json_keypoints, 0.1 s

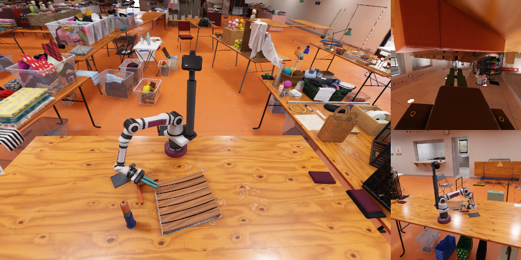R 329 177 66, -34 92 -18, -94 -33 10, 6. Camera 667 728 979, -61 -50 -62, -66 75 5
{"arm": {"points": [369.2, 66.0, 88.5, 340.8, 181.0, 65.1, 316.4, 172.5, 67.6]}}

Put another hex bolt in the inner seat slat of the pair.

{"arm": {"points": [369.2, 65.7, 87.9, 338.0, 179.9, 65.4, 319.2, 173.3, 67.2]}}
